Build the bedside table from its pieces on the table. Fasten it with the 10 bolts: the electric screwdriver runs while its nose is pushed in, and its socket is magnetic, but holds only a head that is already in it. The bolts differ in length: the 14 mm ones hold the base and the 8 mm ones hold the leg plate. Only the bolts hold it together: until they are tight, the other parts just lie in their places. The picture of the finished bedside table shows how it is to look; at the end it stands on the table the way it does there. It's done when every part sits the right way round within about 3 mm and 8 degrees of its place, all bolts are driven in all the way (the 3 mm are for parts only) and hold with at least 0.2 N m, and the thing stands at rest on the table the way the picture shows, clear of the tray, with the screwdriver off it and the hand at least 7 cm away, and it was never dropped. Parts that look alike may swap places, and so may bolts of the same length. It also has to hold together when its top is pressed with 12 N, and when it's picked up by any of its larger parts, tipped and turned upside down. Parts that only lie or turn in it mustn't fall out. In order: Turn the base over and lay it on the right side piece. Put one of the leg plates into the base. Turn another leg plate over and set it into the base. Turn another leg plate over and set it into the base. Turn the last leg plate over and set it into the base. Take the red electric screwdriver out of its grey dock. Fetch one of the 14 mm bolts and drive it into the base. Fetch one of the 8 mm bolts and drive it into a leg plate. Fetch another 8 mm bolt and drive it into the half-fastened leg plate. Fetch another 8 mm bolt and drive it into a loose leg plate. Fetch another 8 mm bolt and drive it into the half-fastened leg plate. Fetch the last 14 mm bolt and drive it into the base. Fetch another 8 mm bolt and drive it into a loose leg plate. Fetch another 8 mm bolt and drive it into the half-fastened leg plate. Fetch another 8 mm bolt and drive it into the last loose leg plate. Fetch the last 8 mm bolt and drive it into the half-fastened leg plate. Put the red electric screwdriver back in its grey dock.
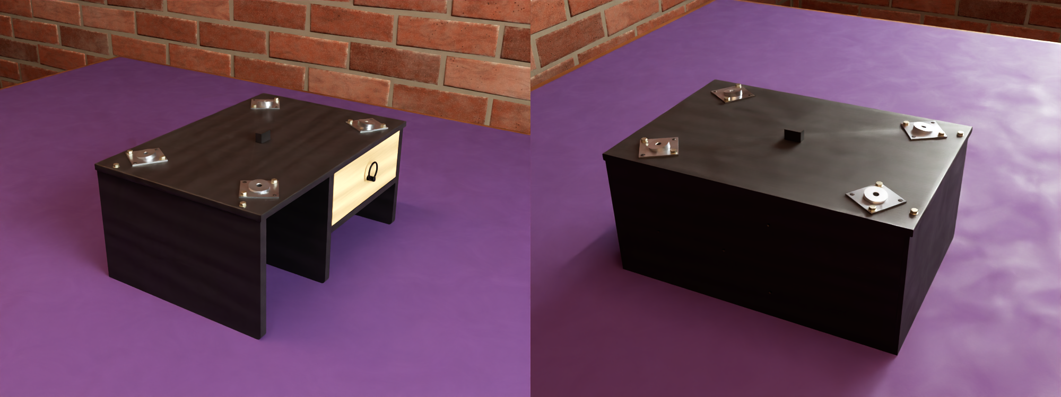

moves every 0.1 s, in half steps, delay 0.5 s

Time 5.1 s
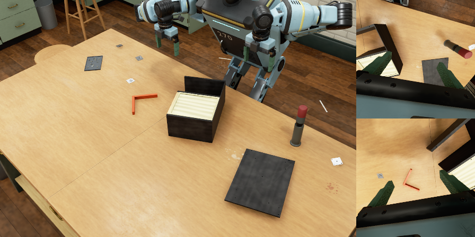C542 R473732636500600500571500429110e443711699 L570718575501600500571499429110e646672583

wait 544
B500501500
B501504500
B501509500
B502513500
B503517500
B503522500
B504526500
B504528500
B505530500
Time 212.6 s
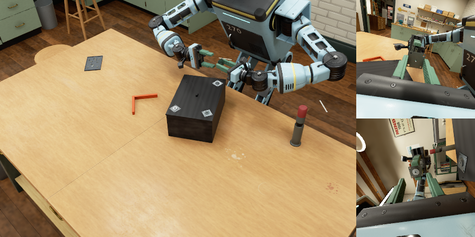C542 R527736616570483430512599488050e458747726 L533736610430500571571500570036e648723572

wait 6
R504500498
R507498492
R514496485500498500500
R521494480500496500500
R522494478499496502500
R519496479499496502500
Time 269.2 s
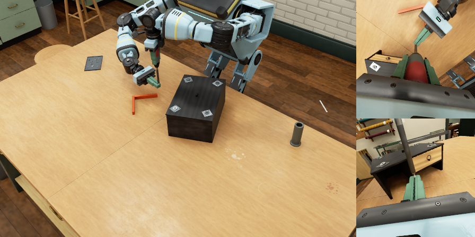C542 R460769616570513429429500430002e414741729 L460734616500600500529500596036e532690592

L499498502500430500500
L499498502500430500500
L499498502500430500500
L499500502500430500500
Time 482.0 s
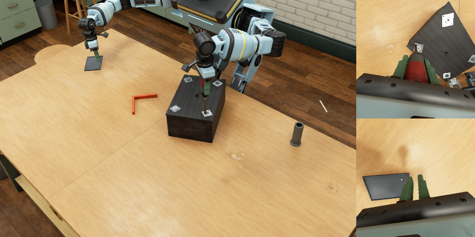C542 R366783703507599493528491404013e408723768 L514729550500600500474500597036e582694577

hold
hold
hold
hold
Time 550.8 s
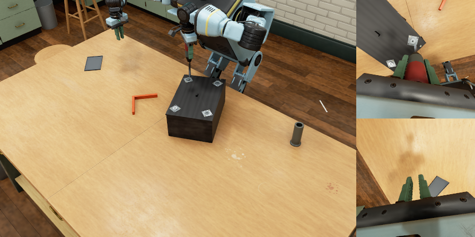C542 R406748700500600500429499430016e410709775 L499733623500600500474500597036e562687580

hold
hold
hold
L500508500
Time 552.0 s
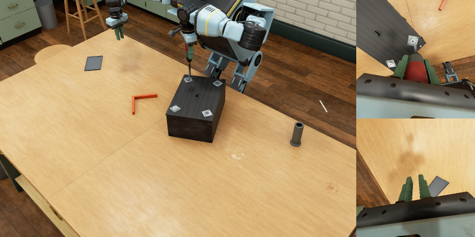C542 R406748700500600500429499430016e410709775 L499733623500600499474501597036e562687580

L500506500
L500502500
L500500500
L500500500
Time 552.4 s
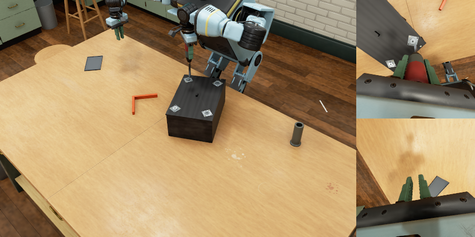C542 R406748700500600500429499430016e410709775 L499733623500600499474501597036e562687580

L500500500
hold
hold
hold
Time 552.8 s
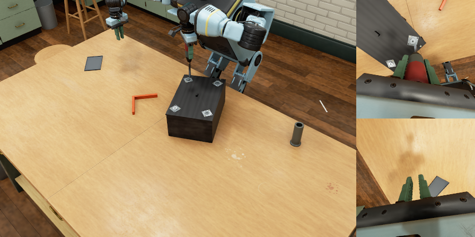C542 R406748700500600500429499430016e410709775 L499733623500600499474501596036e562687580

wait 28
L500496500
L502490501
L502474501
L502458501
L507454492
L517456480
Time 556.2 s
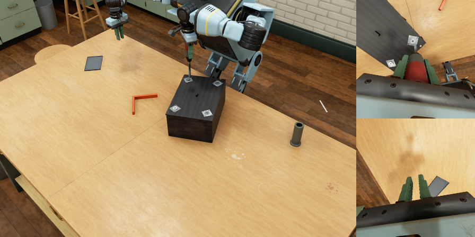C542 R406748700500600500429499430016e410709775 L499732623500600499474501597036e562687580

L535462460
L551468442e571502491
L563478428
L571486423
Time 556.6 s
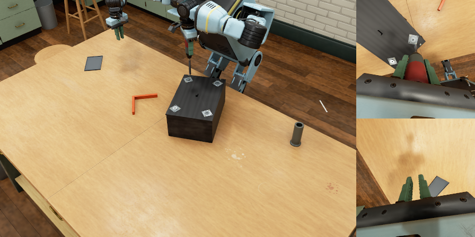C542 R406748700500600500429499430016e410709775 L500725623500600499474501597036e563684581

L572494422
L570498421
L567500421e578528506
L565502422
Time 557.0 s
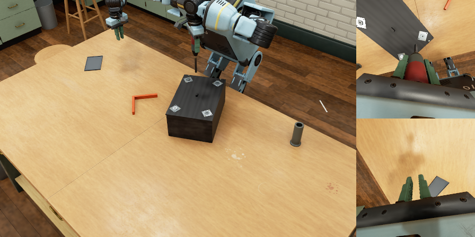C542 R406748700500600499429499430016e410709775 L510719611500600500474500597036e577685580

L566504423
L570508425
L572510426
L570512425e558520520
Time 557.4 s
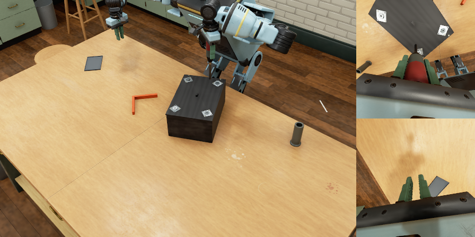C542 R406748700500600500429499430016e410710775 L526718594500600500474500597036e596692579

L568512424
L569510427e547510523
L569512427e541506522
L568512424
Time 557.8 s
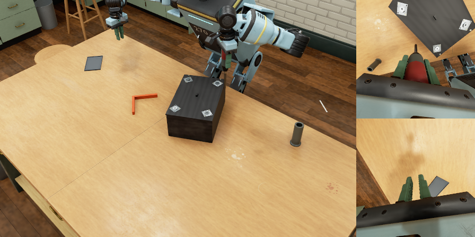C542 R406748700500600499429499430016e410710775 L542720577500600500474500597036e610700582

L569514422e524508514
L569514420
L567510419
L567510421
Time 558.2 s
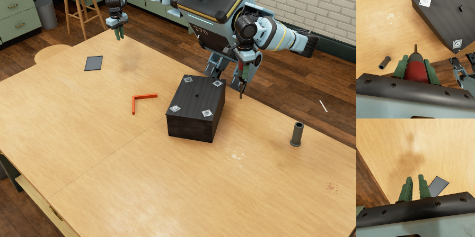C542 R406748700500600500429499430016e410710775 L557723561500600500474500597036e620703587

L569510422
L569512422
L565510425
L560506431
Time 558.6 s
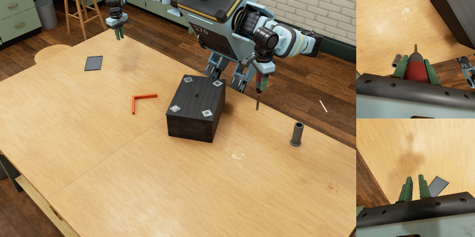C542 R406748700500600500429499430016e410709775 L573726543500600501474499597036e624705589

L544504445
L526500464
L511498481
hold
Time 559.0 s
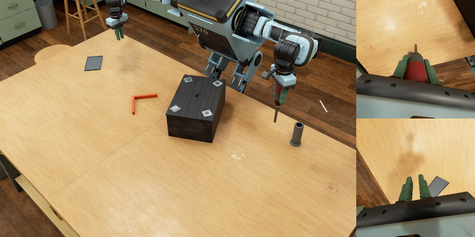C542 R406748700500600500429499430016e410709775 L588729527500600501474499597036e623705588

hold
hold
hold
hold
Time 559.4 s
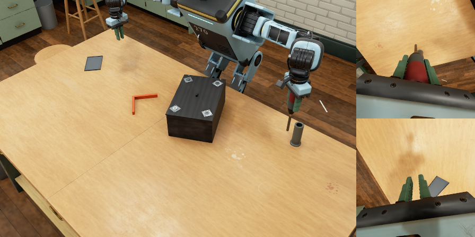C542 R406748700500600500429499430016e410709775 L595730519500600501474499597036e619703586

B495500500
B482500500
B466499500
B455499500
B452499500
L502496501 B457499500
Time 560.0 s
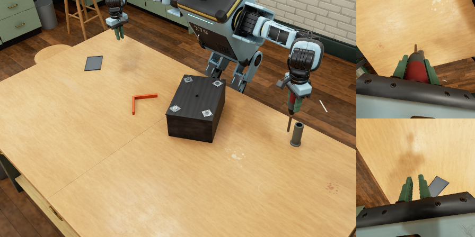C542 R406748700500600500429499430016e411709775 L595730518500600500474500597036e619703587

B470499500
B487499500
hold
R494504494
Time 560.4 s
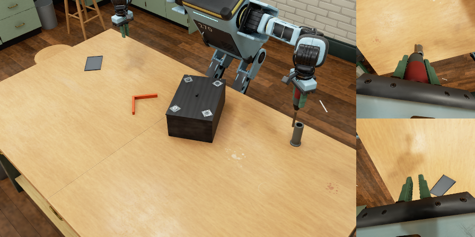C542 R417748711500600500429499430016e423709788 L606730530500600500474500597036e632703599

hold
hold
hold
hold
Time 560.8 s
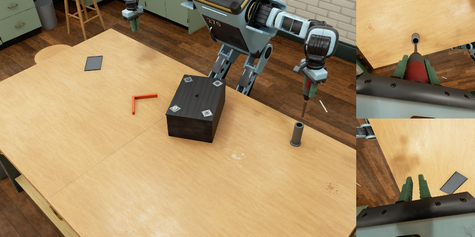C542 R425748719499600499429499430016e429709794 L614730538500600500474500597036e637703605

hold
hold
hold
hold
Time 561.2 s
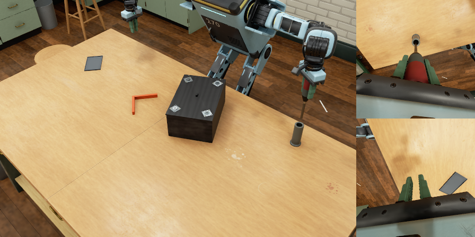C542 R425748718500600500429499430016e428709794 L613730537500600500474500597036e637703605

hold
hold
hold
hold
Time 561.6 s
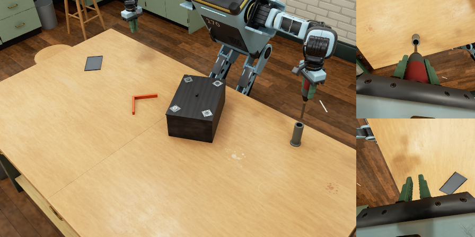C542 R424748718500600500429499430016e428709794 L613730537500600500474500597036e637703605

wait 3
L499502502
L499510502
L500518500
L500524500
L498528499
L498532499
L500536500
L500542500
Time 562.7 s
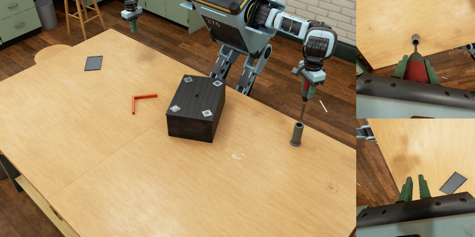C542 R424748718500600500429499430016e428709794 L613732537500600500474500597036e638704605

L498546499
L499548497
L501548498
L502548501
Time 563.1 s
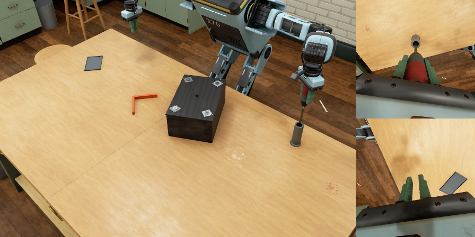C542 R424748718500600500429499430016e428709794 L613739537500600500474500597036e640707606

L501546503
L501542503
L502534501
L500528500
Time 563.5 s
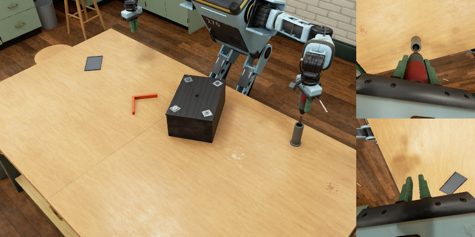C542 R424748718500600500429499430016e428709794 L613750537500600500474500597036e641710607

L498520499
L499512502
L499508502
L500508500
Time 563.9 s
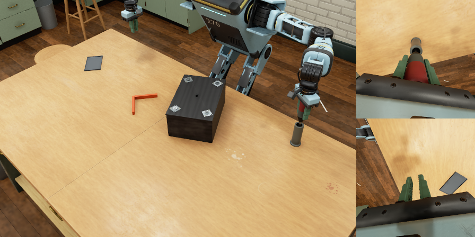C542 R425748718500600500429499430016e428709794 L613760537500600500474500597036e643712608

L500506500
L500502500
hold
hold
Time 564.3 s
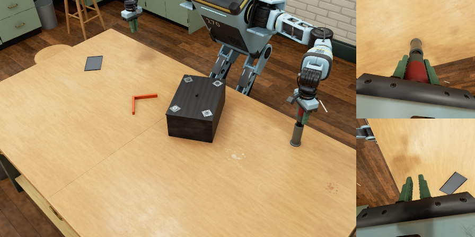C542 R424748718500600500429499430016e428709794 L613765537500600500474500597036e643712608

hold
hold
hold
hold
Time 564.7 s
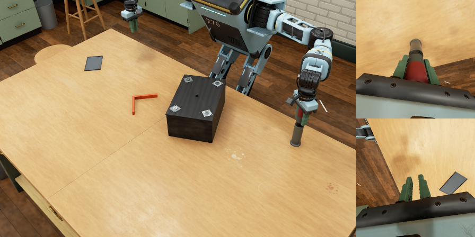C542 R424748718500600500429499430016e428709794 L613766537500600500474500597036e643713608

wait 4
L501502498500500500522
hold
L500500500
hold
hold
L502492501
L502482501
L499462502
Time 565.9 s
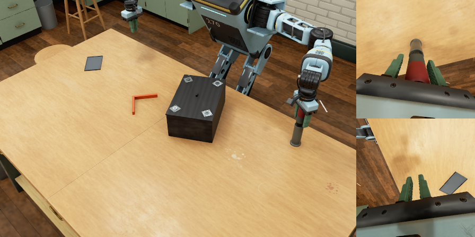C542 R425748718500600500429499430016e428709794 L613766537500600500474500597058e643713608

L497446501
L500434500
L502430501
L502432501
L500436500
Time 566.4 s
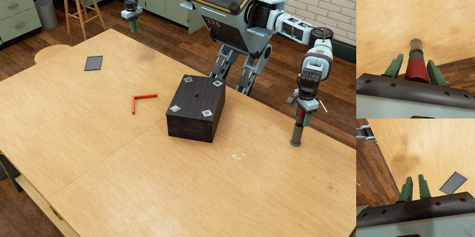C542 R425748718500600500429499430016e428709794 L613763537500600500474500597058e643712608

L498450499e489478496
L500470500
L500486500
hold
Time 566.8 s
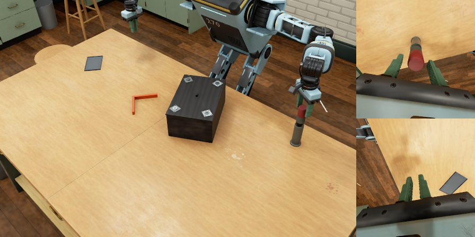C542 R424748718500600500429499430016e428709794 L613748537500600500474500597058e641709607

hold
hold
hold
hold
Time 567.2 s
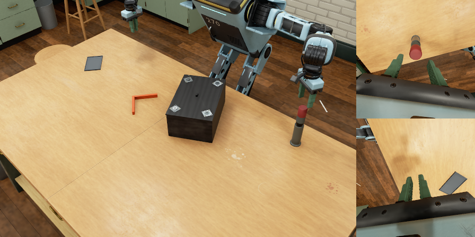C542 R424748718500600499429499430016e429708794 L613739537500600500474500597058e639706606

hold
hold
hold
hold
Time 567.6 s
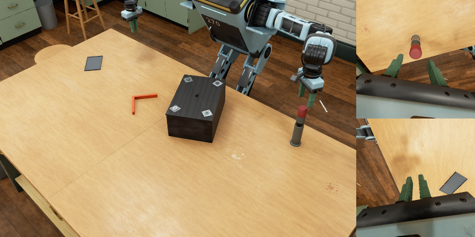C542 R425748718500600500429499430016e429708794 L613739537500600500474500597058e639706606

hold
hold
hold
hold
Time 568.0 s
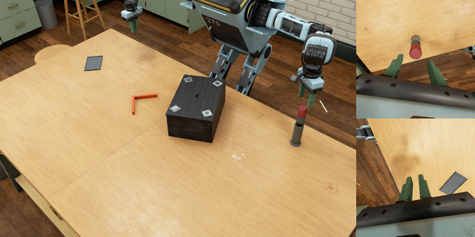C542 R424748718500600500429499430016e429708794 L613739537500600500474500597058e639706606

done
